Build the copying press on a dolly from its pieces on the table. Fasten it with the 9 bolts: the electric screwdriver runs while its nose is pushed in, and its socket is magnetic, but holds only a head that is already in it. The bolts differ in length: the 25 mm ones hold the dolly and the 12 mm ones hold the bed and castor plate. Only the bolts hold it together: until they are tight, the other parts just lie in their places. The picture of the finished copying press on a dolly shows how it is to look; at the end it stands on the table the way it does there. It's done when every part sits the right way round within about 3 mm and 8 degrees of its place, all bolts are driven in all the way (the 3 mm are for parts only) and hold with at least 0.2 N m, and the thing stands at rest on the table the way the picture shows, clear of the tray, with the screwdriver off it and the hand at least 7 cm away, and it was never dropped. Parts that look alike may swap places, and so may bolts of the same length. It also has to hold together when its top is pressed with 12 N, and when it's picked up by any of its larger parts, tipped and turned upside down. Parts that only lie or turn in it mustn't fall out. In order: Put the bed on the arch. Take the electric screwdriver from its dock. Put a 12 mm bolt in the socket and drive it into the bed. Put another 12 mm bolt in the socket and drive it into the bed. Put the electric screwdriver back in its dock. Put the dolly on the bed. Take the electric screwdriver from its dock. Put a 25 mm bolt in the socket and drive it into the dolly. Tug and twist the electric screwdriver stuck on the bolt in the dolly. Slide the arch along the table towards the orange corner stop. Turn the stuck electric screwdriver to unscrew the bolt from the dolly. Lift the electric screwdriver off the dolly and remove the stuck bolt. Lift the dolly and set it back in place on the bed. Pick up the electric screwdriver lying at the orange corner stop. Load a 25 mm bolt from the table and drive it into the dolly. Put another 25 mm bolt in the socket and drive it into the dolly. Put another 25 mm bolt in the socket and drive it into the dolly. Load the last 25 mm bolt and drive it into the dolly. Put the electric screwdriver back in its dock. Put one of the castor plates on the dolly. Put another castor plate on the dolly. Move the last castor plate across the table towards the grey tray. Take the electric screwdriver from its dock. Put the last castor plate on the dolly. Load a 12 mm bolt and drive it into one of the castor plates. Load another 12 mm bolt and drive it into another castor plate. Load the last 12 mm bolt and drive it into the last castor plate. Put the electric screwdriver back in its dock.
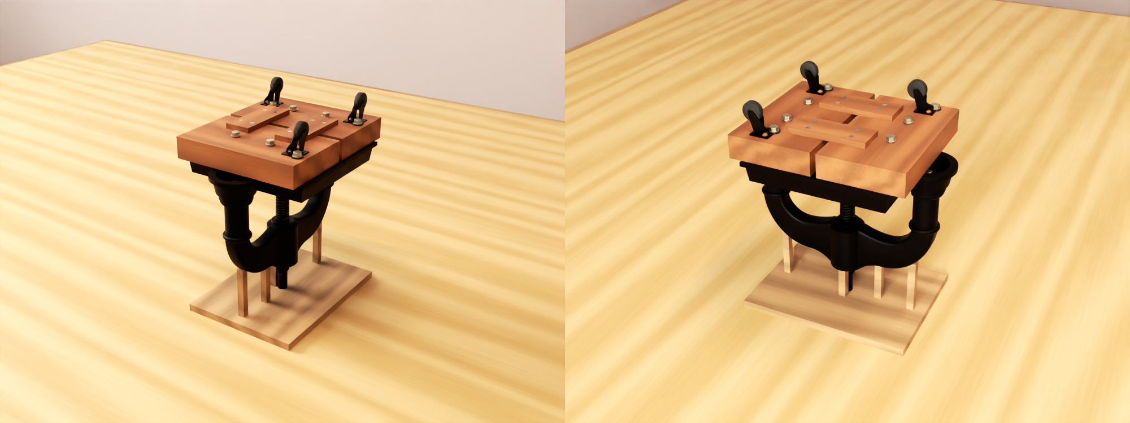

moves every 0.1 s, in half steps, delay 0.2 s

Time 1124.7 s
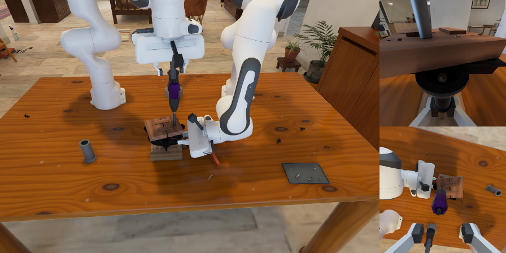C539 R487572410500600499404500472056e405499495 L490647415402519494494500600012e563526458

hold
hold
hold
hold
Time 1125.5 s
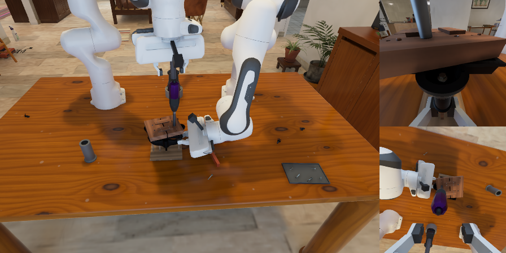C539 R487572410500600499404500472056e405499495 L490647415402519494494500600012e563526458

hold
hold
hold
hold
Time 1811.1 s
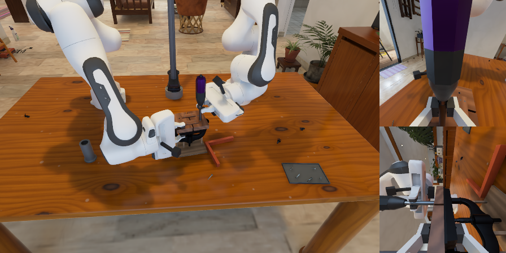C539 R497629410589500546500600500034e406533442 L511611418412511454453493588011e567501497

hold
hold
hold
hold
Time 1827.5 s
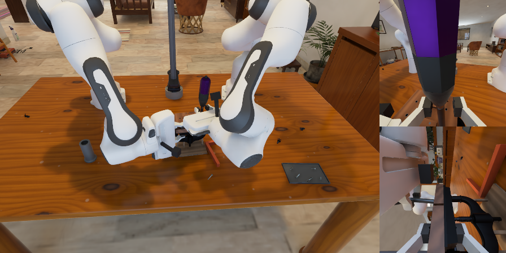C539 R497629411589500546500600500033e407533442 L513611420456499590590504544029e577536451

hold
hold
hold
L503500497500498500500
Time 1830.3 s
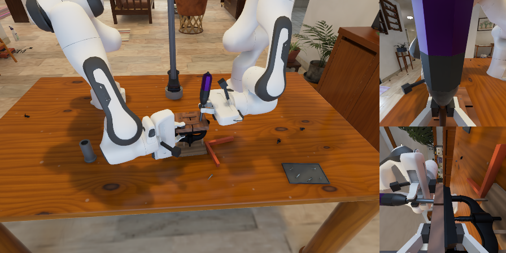C539 R497629411589501546499600500033e407532442 L511611419403497476476505597011e576506484

L503502503501474499500
L503502503501482499500
L504502504501490499500
hold
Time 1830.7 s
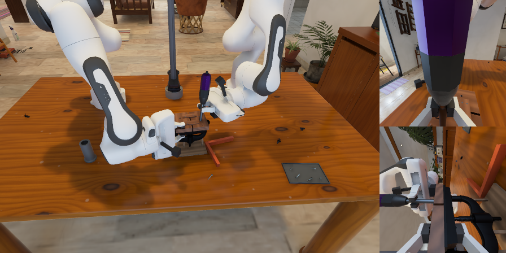C539 R497629411589500546499600500033e407532442 L511611419411497455454504589011e572503490

hold
hold
hold
hold
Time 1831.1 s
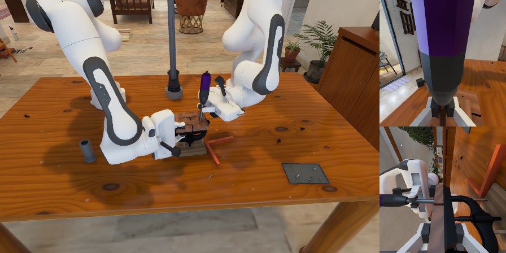C539 R497629411589501546499600500033e407532442 L511611419412497453453504588011e571503490

hold
hold
hold
hold
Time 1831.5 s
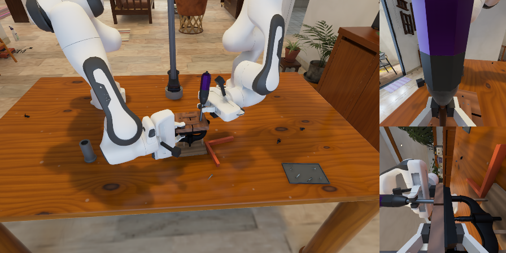C539 R497629411589500546499600500033e407532442 L511611419412497453453504588011e571503490

hold
hold
hold
hold
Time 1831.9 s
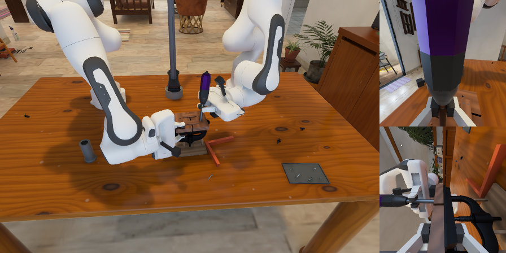C539 R497629411589500546499600500033e407532442 L511611419412497453453505588011e571503490

hold
hold
hold
hold
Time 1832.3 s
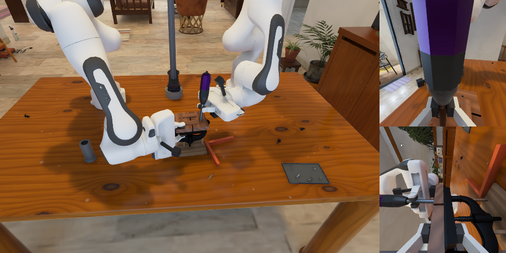C539 R497629411589500546499600500033e407532442 L511611419412497453453505588011e571503490

hold
hold
hold
hold
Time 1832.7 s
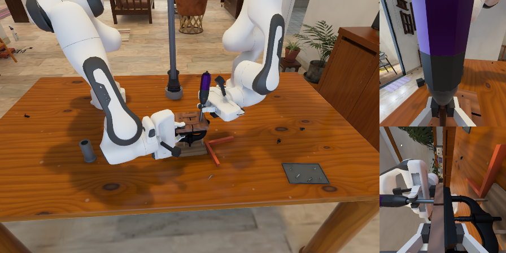C539 R497629411589500546499600500033e407532442 L511611419412497453453505588011e571503490

hold
hold
hold
hold
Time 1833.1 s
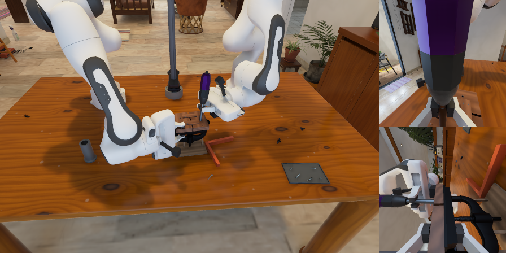C539 R497629411589500546499600500033e407532442 L511611419412497453453505588011e572503490

hold
hold
hold
hold
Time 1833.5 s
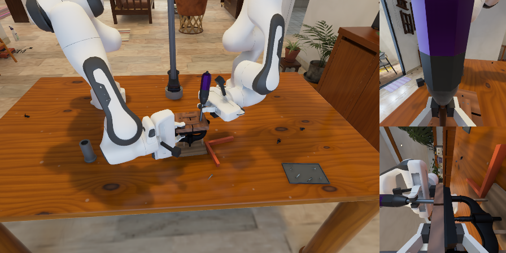C539 R497629411589500546499600500033e407532442 L511611419412497453453505588011e571503490

hold
hold
hold
hold
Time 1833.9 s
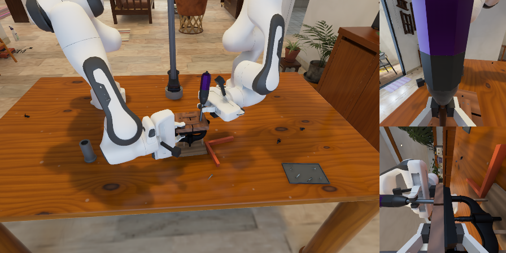C539 R497629411589500546499600500033e407532442 L511611419412497453453505588011e571503490

hold
hold
hold
hold
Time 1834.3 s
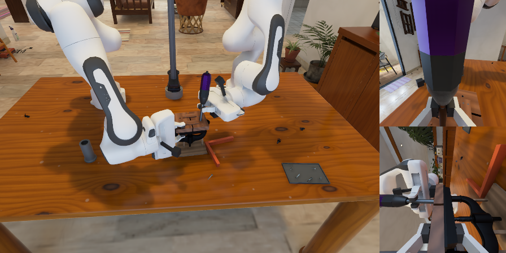C539 R497629411589500546499600500033e407532442 L511611419412497453453505588011e572503490

hold
hold
hold
hold
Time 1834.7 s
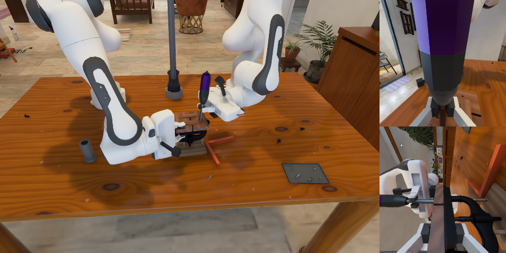C539 R497629411589501546499600500033e407532442 L511611419412497453453505588011e571503490

hold
hold
L501502504501500499519
hold
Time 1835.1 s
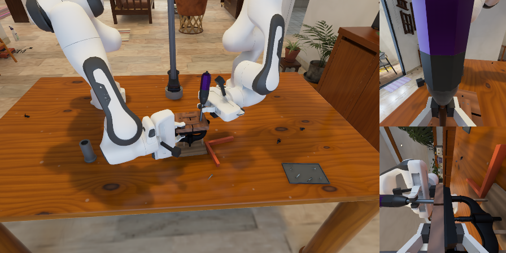C539 R497629411589500546500600500033e407532442 L511611419412497453453504588011e571503490

hold
hold
L501498499
L500498500500508500500
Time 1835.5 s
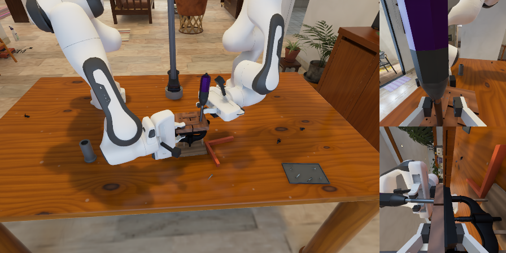C539 R497629410589500546500600500033e407533442 L512611419412498453453504588030e571503490

L500500500499520499500
L499500501497534497500
L500500503497546497500
L499500504497552497500
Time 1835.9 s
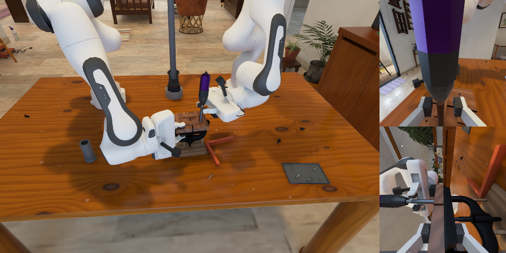C539 R497629410589500546500600500033e407533442 L511611420406498466466505594030e573504488

L500500503497554497500
L499500504496554496500
L501500504494554497500
L500500506496554499500
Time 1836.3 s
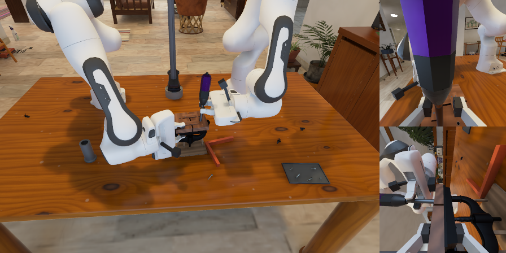C539 R497629410589500546500600500033e406533442 L511611420400501504504508600030e578508479

L500500506497554497500
L499500504496554496500
L500500503496552496500
L500500503496552496500
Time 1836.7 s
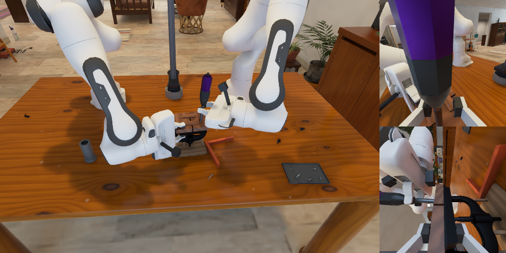C539 R497629410589500546500600500033e406533442 L512611422408503539539510592030e580513472

L500500503494552497500
L500502503494554497500
L503502503497554497500
L501500501497546497500
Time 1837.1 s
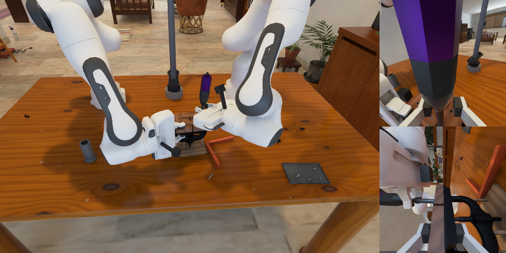C539 R497629410589500546500600500033e406533442 L512611422433509574574511566030e579523461

L499498501497534497500
L499498501499520499500
L499500501500508500470
hold
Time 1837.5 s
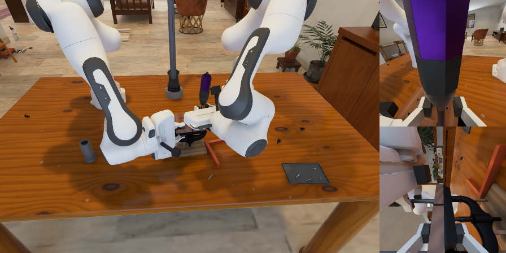C539 R497629410589500546500600500033e407533442 L512611422455512588589510544030e575529455

hold
hold
hold
hold
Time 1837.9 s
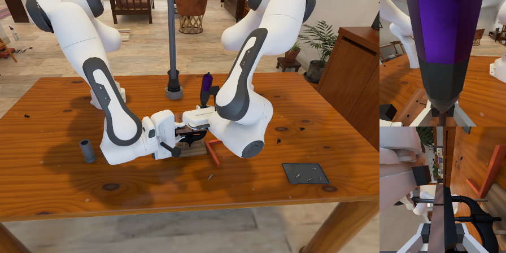C539 R497629410589500546500600500034e406533442 L512611422456511589590511543011e575529455

hold
L501500501501496499500
L500502500500486500500
L500502500501478499500
